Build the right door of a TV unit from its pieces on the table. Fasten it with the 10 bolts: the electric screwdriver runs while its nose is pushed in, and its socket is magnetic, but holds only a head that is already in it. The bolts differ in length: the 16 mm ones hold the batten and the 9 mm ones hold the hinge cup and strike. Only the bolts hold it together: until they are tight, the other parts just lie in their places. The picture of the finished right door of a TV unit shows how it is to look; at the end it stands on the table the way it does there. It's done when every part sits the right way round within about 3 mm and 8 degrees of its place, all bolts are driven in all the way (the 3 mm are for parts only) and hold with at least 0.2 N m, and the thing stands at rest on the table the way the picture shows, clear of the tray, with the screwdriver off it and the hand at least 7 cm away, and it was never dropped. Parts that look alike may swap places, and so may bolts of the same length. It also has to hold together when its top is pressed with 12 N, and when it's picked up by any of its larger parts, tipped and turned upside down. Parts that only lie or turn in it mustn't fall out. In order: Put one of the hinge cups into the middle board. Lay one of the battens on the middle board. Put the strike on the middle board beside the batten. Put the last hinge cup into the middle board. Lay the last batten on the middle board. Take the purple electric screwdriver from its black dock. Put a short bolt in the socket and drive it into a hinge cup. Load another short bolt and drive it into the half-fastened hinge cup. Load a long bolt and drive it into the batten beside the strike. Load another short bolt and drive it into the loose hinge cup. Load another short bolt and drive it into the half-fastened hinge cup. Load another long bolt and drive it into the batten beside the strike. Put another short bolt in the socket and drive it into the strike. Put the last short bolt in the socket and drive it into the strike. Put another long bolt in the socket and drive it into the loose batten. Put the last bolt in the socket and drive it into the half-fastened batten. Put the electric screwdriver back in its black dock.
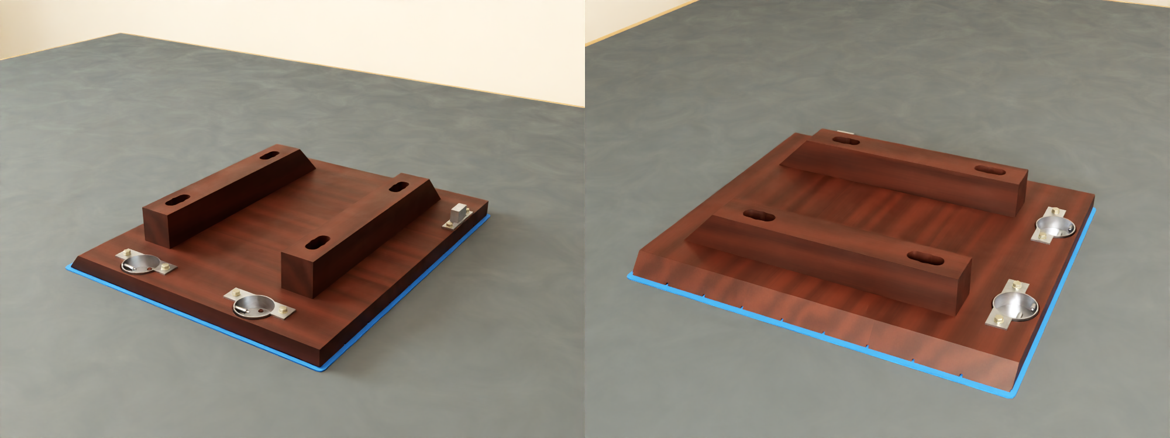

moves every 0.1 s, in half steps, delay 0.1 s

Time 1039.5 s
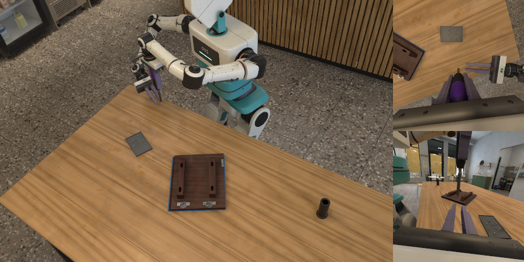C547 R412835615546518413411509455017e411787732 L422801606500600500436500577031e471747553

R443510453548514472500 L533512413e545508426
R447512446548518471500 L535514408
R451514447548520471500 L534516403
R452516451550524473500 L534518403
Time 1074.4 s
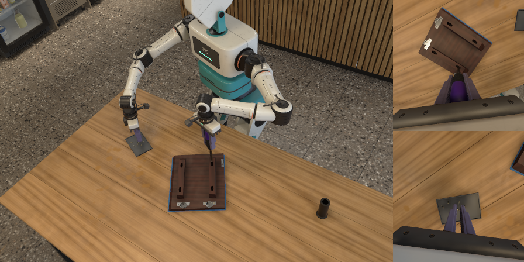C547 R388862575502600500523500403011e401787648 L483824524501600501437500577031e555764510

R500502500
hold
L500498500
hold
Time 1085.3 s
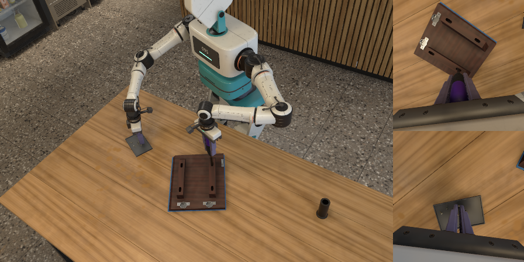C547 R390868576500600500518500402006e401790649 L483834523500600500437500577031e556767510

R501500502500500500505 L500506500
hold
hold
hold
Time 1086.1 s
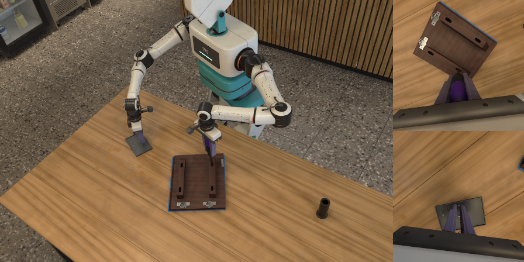C547 R390867577500600500519500402011e401790650 L483835524501600500437500577031e555767510

hold
hold
hold
hold
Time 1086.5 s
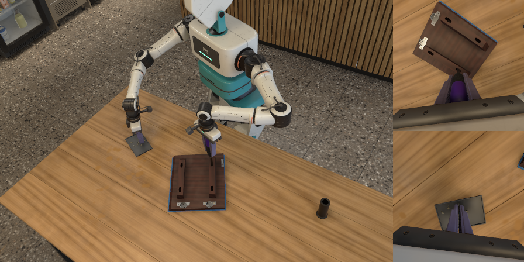C547 R389867576500600500519500402005e401789650 L483835524501600500437500577031e555767510

R502500500 L500506498
R504500501 L500508500
R506500501 L500510500
hold
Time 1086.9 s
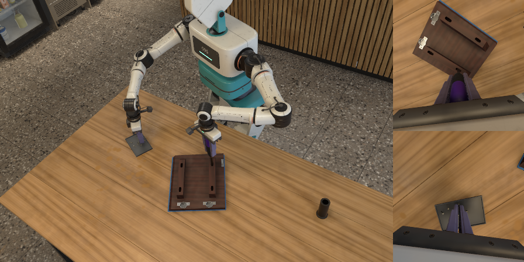C547 R390867577500600500519499402005e401789650 L483836524501600500437500577031e555767510

R504502501 L500508500
hold
R501504502
R500502500 L500508498
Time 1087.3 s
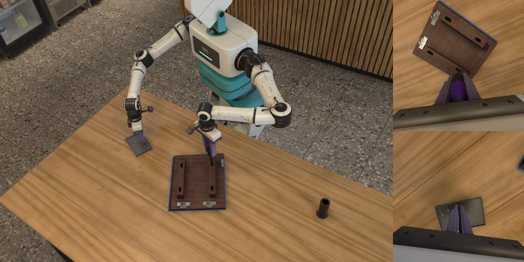C547 R391867577500600500519500402005e401790650 L483836524501600500437501577031e555767510

hold
L500508500
hold
L500508500
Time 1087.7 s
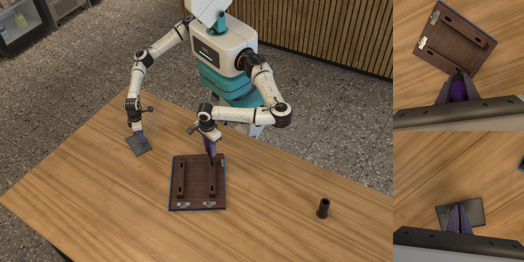C547 R391868577500600500519500402005e401790650 L483836524501600500437500577031e556767510

hold
hold
hold
hold
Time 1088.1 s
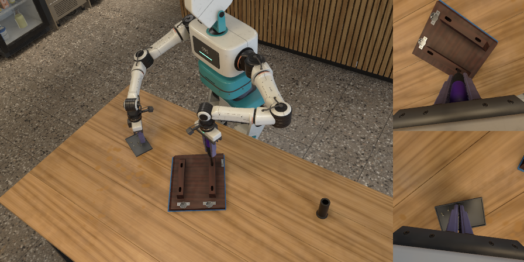C547 R391868577500600500519500402005e401790650 L483836524501600500437501577031e556768510

hold
L498508500
hold
L500508498
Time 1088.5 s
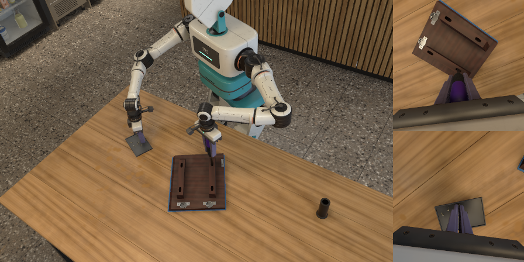C547 R391868577500600500519500402005e401790650 L483837524501600500437501577031e555768510

L500508498
hold
hold
L499508498
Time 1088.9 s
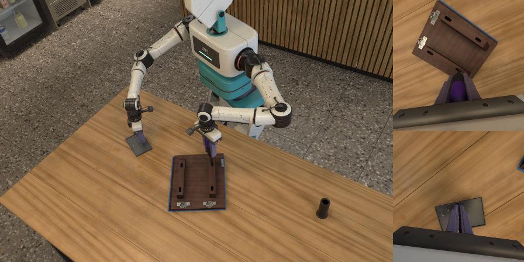C547 R391868577500600500519500402005e401790650 L483837524501600500437500577031e556768510

hold
hold
hold
hold
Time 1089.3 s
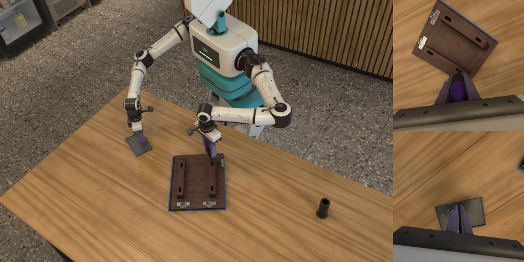C547 R391868577500600500519500402005e401790650 L483837524501600500437500577031e555768510

L500508500
hold
L499508498
L499510498
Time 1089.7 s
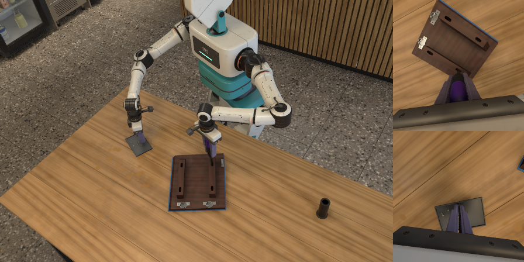C547 R391868577500600500519500402005e401790650 L483837524501600500437500577031e555768510

hold
hold
hold
hold
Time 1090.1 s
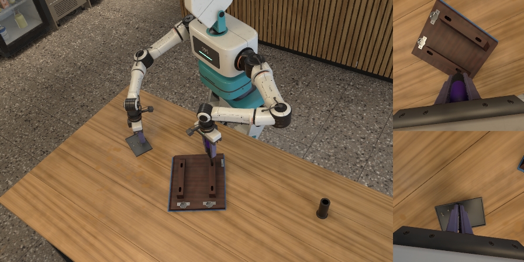C547 R391868577500600500519500402005e401790650 L483837524501600500437500577031e555768510

L500508500
hold
hold
L500508498
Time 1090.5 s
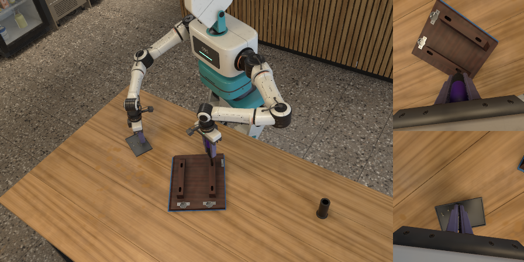C547 R391868577500600500519500402005e401790650 L483837524501600500437501577031e556768510

hold
hold
hold
L498510500
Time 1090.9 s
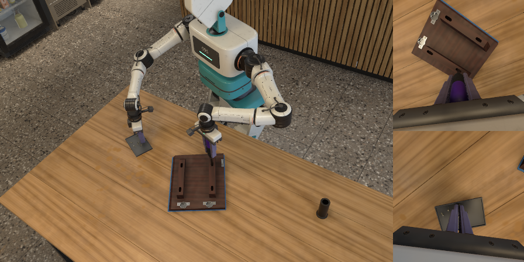C547 R391868577500600500519500402005e401790650 L483837524500600500436500577031e556768510

R500502500500500500497
hold
hold
hold
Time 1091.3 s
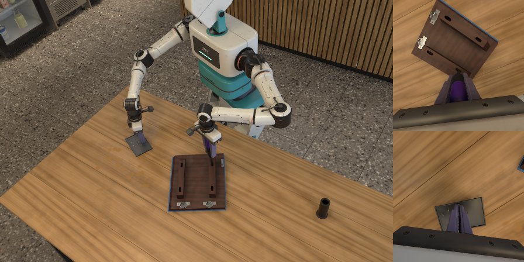C547 R391868577500600499519499402002e401790650 L483838524501600500437501577031e555768510

hold
hold
hold
hold
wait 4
